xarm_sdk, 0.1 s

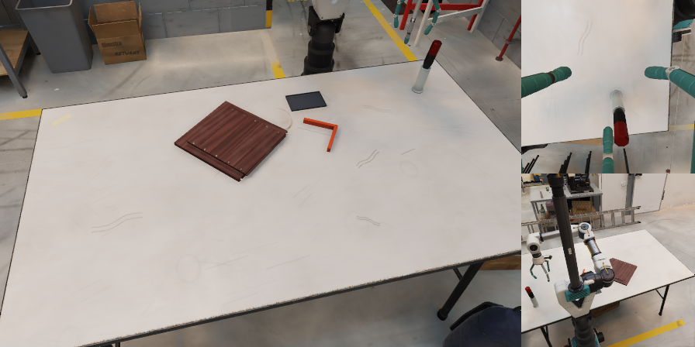R 363 173 1049, -1 0 -100, -78 62 0, 110, tips 0 -61 199, 53 31 199, -53 30 199. Base. Camera 1505 -677 1783, -63 17 -76, 24 97 1
arm.set_servo_cartesian([362.9, 173.3, 1048.9, 179.8, -0.4, -128.6])
arm.set_gripper_position(533)
arm.move_thumb(0.0, -61.4, 199.2)
arm.move_index(53.0, 30.6, 199.5)
arm.move_middle(-52.9, 30.4, 199.5)
base.move(0.0, 0.0, 0.0)

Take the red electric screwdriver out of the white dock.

arm.set_servo_cartesian([354.3, 241.8, 1047.6, 180.0, 0.2, -123.7])
arm.set_gripper_position(534)
arm.move_thumb(0.0, -61.6, 199.2)
arm.move_index(53.1, 30.7, 199.6)
arm.move_middle(-53.4, 30.5, 199.6)
base.move(0.0, -0.1, 0.0)
